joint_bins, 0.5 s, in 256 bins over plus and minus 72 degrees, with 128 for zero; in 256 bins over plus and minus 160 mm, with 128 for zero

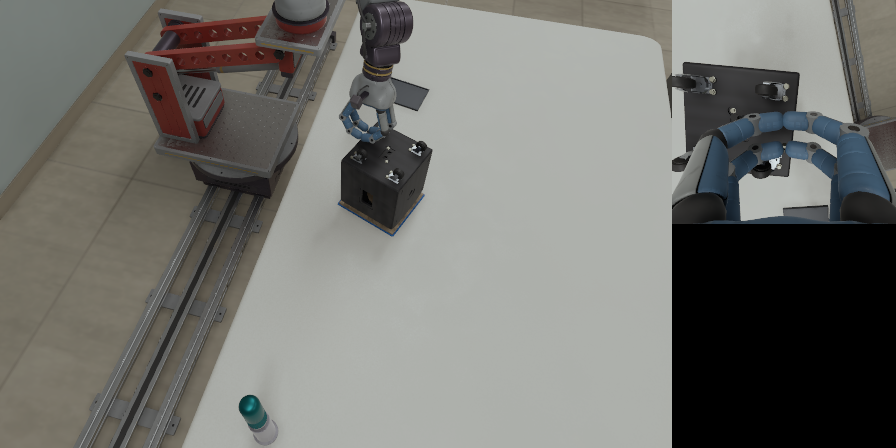R joints 55 32 92 -14 48 148, 625 -541 197, -6 -24 -97, -97 24 0, 0, tips 18 -7 130, 18 6 130, -18 9 131, -18 -9 131. Torso joints 355. Base. Camera 761 -1283 1001, -14 52 -84, 97 26 0

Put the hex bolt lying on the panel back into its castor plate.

130 123 132 142 118 68 0 128 128 128 128 128 128 128 128 128 128 128 128 128 128 128 128
